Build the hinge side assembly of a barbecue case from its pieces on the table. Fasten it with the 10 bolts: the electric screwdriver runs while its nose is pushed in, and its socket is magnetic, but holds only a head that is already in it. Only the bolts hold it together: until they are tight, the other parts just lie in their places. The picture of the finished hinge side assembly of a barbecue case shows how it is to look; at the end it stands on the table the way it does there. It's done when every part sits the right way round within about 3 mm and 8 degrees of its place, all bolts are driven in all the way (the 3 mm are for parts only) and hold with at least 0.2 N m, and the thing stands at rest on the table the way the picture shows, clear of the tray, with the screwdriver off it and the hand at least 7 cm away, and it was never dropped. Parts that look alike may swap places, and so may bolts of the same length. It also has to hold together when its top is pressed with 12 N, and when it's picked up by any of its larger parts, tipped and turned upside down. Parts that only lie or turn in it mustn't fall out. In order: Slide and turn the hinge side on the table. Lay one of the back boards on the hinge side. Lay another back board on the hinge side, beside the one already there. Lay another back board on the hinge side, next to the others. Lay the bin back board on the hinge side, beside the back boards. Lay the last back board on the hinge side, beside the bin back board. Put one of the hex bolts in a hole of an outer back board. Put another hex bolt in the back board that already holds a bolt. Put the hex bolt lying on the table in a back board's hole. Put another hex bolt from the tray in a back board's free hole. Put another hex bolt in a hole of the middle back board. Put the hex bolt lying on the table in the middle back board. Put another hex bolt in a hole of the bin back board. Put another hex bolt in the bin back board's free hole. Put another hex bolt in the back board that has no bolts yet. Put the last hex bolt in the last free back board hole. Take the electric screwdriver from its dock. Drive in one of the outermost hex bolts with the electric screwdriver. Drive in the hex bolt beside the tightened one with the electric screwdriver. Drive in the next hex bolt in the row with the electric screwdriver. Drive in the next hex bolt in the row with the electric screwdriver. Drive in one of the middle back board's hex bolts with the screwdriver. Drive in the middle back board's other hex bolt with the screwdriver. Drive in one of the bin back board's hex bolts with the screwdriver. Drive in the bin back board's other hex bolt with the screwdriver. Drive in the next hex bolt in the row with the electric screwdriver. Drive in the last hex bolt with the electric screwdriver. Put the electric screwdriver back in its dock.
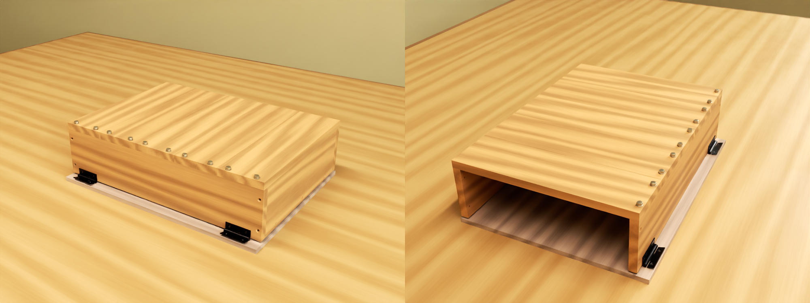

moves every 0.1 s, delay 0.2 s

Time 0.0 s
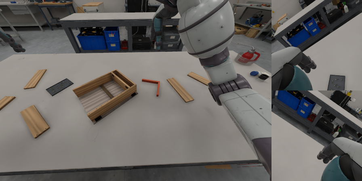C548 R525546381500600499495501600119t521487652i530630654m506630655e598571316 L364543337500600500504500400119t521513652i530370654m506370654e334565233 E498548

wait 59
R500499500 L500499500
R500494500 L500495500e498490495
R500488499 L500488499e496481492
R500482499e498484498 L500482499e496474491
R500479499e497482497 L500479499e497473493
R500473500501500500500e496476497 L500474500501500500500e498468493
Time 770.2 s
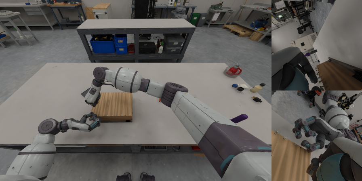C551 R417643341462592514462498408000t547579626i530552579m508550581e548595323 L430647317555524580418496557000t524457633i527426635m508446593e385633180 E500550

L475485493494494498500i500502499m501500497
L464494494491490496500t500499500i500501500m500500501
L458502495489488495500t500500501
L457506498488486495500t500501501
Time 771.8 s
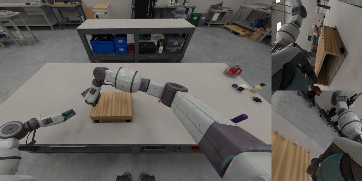C551 R417643341463592514461499408000t547579626i530552579m508550581e548595323 L379650325511569571407532482000t524456633i527428635m508446593e368619176 E500550

L483506526487485496500
L486507527487485496500
L488506528487486496500e475482527
L491506531487486495500
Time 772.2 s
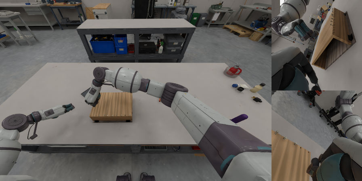C551 R417643341463592514461499408000t547579626i530552579m508550581e548595323 L372654335502581558415532458000t524456633i527428635m508446593e360614185 E500550

L492507533487486495500
L495508535487486496500
L496508537487486496500
L498507539487485496500
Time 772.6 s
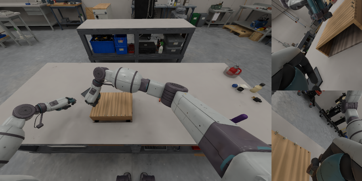C551 R417643341463592514461499408000t547579626i530552579m508550581e548595323 L368657347499591542428528437000t524456633i527428635m508446593e350607199 E500550

L499507540487485496500
L503506542487486496500
L505507543487487496500
L508507545488487496500
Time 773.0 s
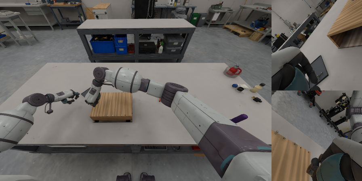C550 R417643341463592514461499408000t547579626i530552579m508550581e548595323 L367661363498597523444518419000t524456633i527428635m508446593e347605219 E500550

L510507546488487496500
L511505539491489497500
L509503528494493499500
L505502514497496500500
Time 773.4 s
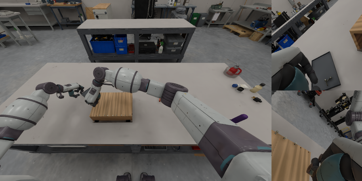C551 R417643341463592514461499408000t547580626i530552579m508550581e548595323 L370663380502600507460507409000t524456633i527428635m508446593e353610240 E500550

hold
hold
R500500500
L500500501
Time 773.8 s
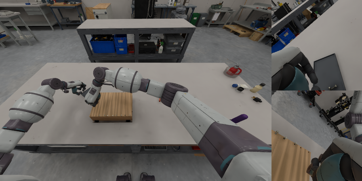C550 R417643341463592514461499408000t547580626i530552579m508550581e548595323 L372664383502600504463505407000t524456633i527428635m508446593e355611245 E500550

hold
hold
hold
hold
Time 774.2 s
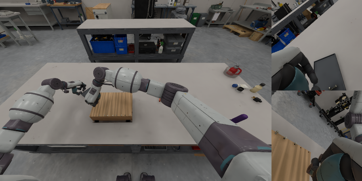C551 R417643341463592514461498408000t547580626i530552579m508550581e548595323 L372664383502600504463505407000t524456633i527428635m508446593e355611245 E500550

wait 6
L502502499499500500500
L505506498498500501500
L509511497497499501500
L513516495496498502500
L514518495496498502500
L511518496497499501500
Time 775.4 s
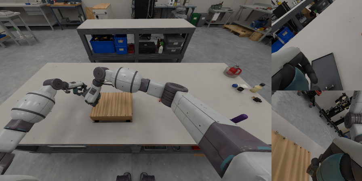C551 R417643341463592514461499408000t547580626i530552579m508550581e548595323 L374667382501600501464502407000t524456633i527428635m508446593e356612246 E500550

L506514499498499501500
L502510499
L500506500
hold
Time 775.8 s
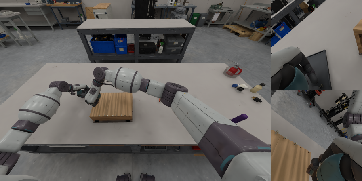C551 R417643341463592514461499408000t547580626i530552579m508550581e548595323 L378673381499600497466497406000t524456633i527428635m508446593e358614246 E500550

L500501500
hold
hold
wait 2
L500502500
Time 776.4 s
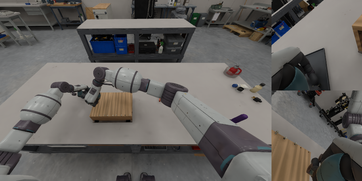C551 R417643341463592514461498408000t547580626i530552579m508550581e548595323 L378675381499600497466497406000t524456633i527428635m508446593e359614246 E500550

L500503500
L500504499
L500500500
Li500499500
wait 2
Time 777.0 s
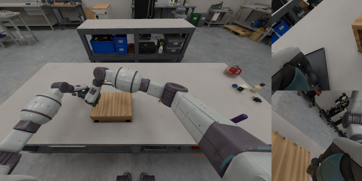C551 R417643341463592514461498408000t547580626i530552579m508550581e548595323 L378675381499600497466497406000t524456633i527428635m508446593e359614246 E500550

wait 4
L500501500
Lt500499500i500501500
L500502499
Lt500497499i500502499m500500497
Lt500496498i500503499m501501496
L500502500
Lm500500496
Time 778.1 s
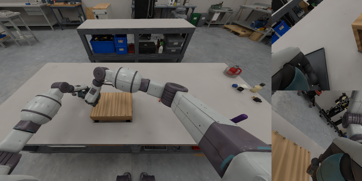C550 R417643341462592514461498408000t547580626i530552579m508550581e548595323 L378675381499600497466497406000t524454633i527428634m508446592e359615246 E500550

Lt500498500i500502500m500500496
Lm500500496
L500500500m500500496
Lt500498500i500501500m500500496
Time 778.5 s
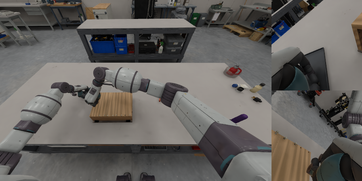C551 R417643341463592514461498408000t547580626i530552579m508550581e548595323 L378676381499600497466497406000t524451632i528431634m509447587e359615246 E500550

Li500502500m500500496
Lm500500496
Lm500499497
Lt500497499i500502499
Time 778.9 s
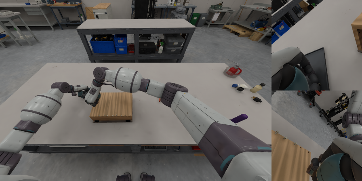C551 R417643341463592514461498408000t547580626i530552579m508550581e548595323 L378675381499600497466497406000t524450632i528432634m509447582e359615246 E500550

Lm500498499
Lm500498499
hold
hold
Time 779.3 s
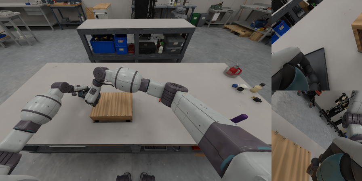C551 R417643341463592514461498408000t547580626i530552579m508550581e548595323 L378675381499600497466497406000t524450632i528432634m509444579e359615246 E500550

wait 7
L500499500t501498499
L500497500i500502500m500501501
L499494500499500497500t501499500i500501500m500501502
L498490501498500493500m500501503
L497488501496500489500t500499500i500501500m500500503
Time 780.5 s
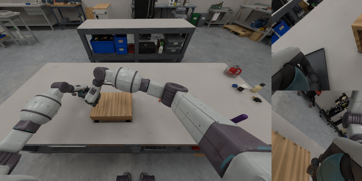C551 R417643341463592514461498408000t547580626i530552579m508550581e548595323 L378674380500600497466497406000t525450632i528432635m509445579e358614246 E500550

L497487502494500485500m500500503
L497489501494500485500
L498491501495500488500m500500502
L499495500497500492500
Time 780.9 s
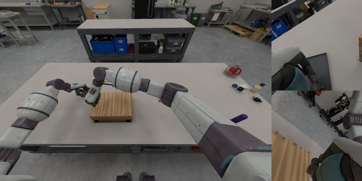C551 R417643341463592514461499408000t547580626i530552579m508550581e548595323 L377669381518598490465497406000t524450633i528432635m509445583e359613250 E500550

hold
hold
Lm500501501
hold
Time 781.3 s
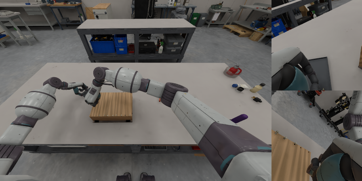C551 R417643341463592514461499408000t547580626i530552579m508550581e548595323 L377668381525596488465497406000t524450633i528432635m509445585e359613252 E500550

hold
L499500500500500501500
L498498501502500502500
L496496501504500505500
L493495502506500509500
L491494503507499511500
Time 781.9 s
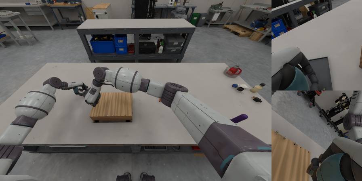C551 R417643341463592514462498408000t547580626i530552579m508550581e548595323 L377667381522597490465498406000t524450633i528432635m509446585e358612251 E500550

L491494503508499512500
L492495502507500511500
L494496502506500508500
L496498501504500505500
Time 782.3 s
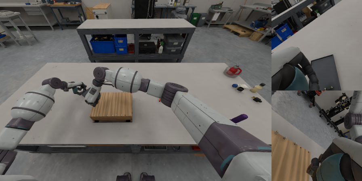C551 R417643341462592514462498408000t547580626i530552579m508550581e548595323 L372665383506600500466502406000t524450633i528432635m509446585e356611246 E500550

hold
hold
hold
hold
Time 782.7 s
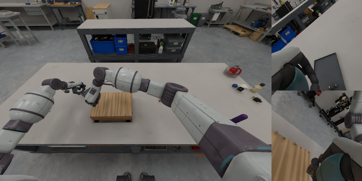C551 R417643341463592514461498408000t547580626i530552579m508550581e548595323 L371664383502600504466504406000t524450633i528432635m509446585e355611245 E500550

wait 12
Lt500499500m500500501
Lt500502500i500499500m500500503
Lt500504500i500497500m500499505
Lt500504500i500496500m500499505
Lm500500503
Li500499501m500500503
Lt500502500i499499500
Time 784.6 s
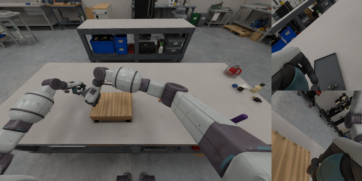C551 R417643341463592514461498408000t547580626i530552579m508550581e548595323 L371664383502600504466504406000t524454633i527429635m509446591e355611245 E500550

hold
hold
L500500500500499500500
hold
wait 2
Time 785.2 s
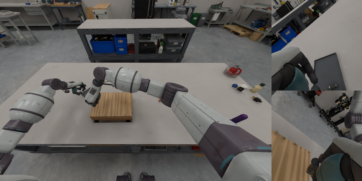C551 R417643341463592514461498408000t547580626i530552579m508550581e548595323 L371664383502600504466504406000t524456633i527428635m509445592e355611245 E500550

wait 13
L502502499
L505506498499501501500
L510511496497501501500
L514515495496501501500
L515516496497501501500
L511516497498501501500
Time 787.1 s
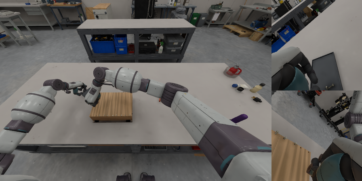C550 R417643341463592514461499408000t547580626i530552579m508550581e548595323 L374667382501600501465501406000t524456633i527428635m509445592e356612245 E500550

L506514498
L502510499
L501506500499500500500
hold
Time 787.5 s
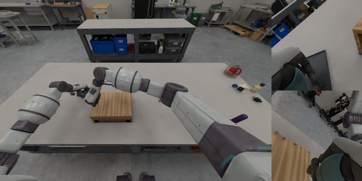C551 R417643341463592514461499408000t547580626i530552579m508550581e548595323 L378673381500600499464499407000t524456633i527428635m509445592e358614246 E500550

L500501500
hold
hold
hold
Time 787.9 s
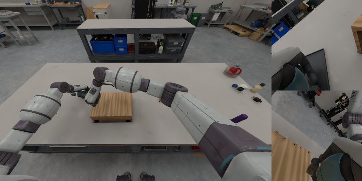C551 R417643341463592514461498408000t547580626i530552579m508550581e548595323 L378675381500600498464498407000t524456633i527428635m509445592e358614246 E500550

hold
L500502500
L500503500
L500504500
L500504500
L500505500t500500501i500500501
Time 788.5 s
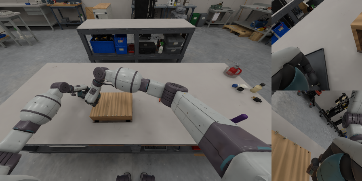C551 R417643341463592514461499408000t547580626i530552579m508550581e548595323 L378675381500600498464498407000t524456633i527428635m509445592e359614246 E500550

L500507500
L500500500i500499501
Lt500501501
hold
